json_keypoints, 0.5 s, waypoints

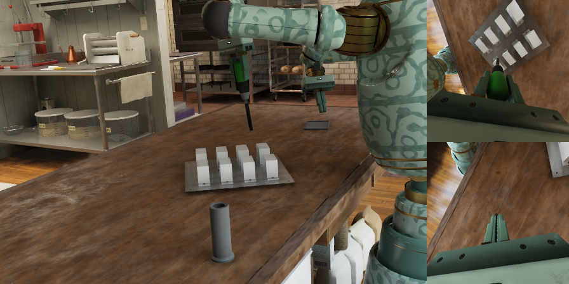R 481 -146 126, -41 25 -88, 52 85 -1, 2. L 480 238 293, -15 -2 -99, 99 1 -15, 34. Base. Camera -632 1230 476, 76 -60 -25, -63 -78 -7
{"right": {"points": [530.7, -176.2, 231.5, 475.4, -155.4, 126.6, 486.7, -137.1, 126.4]}, "left": {"points": [498.2, 239.8, 411.3, 506.4, 238.0, 288.6, 453.0, 237.5, 296.9]}, "base": [0.0, 0.0, 0.000]}

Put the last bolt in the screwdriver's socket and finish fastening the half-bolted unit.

{"right": {"points": [553.2, -108.7, 179.1, 500.7, -38.0, 97.0, 518.0, -27.9, 97.1]}, "left": {"points": [505.1, 217.5, 407.0, 491.5, 202.8, 288.2, 474.8, 191.3, 293.4]}}
